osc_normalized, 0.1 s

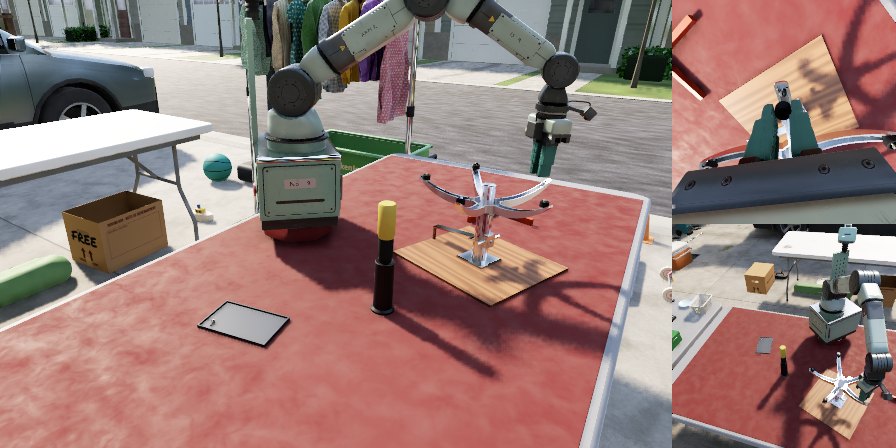R 541 -267 223, -1 0 -100, 6 -100 0, 18. Camera -134 -1239 548, 18 90 -40, 98 -19 1

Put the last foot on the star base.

[0.008, -0.002, -0.009, 0.000, 0.000, 0.000, 0.70]
